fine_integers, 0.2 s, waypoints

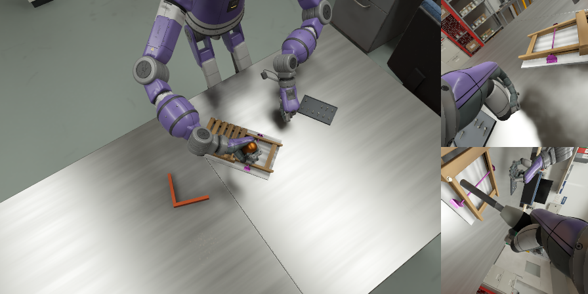R 609 -280 155, 87 23 -45, -28 96 -6, 0, tips 35 62 103, 20 36 70, 5 35 69, -9 32 64. L 452 -26 19, 5 -5 -100, -96 28 -7, 0, tips 18 -41 106, 19 -54 107, 7 -45 63, -10 -43 56. Base. Camera 899 -590 1100, -39 22 -89, 55 84 -3
60858,-27958,15475,-3318,20091,1151,0,3509,6197,10348,1964,3629,6962,512,3520,6892,-882,3173,6437,45242,-2617,1910,-18708,25078,-1188,0,1834,-4122,10558,1946,-5365,10740,676,-4456,6322,-996,-4310,5582,0,0,0

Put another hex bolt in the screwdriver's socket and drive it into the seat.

60815,-28053,16666,-3325,20153,1143,0,3430,6425,10221,2077,4623,5754,478,4529,5804,-1022,4275,5141,45559,-2640,4110,-18922,24909,-1186,0,1912,-4578,10315,2023,-4868,10427,674,-4458,6313,-995,-4331,5642,0,0,0
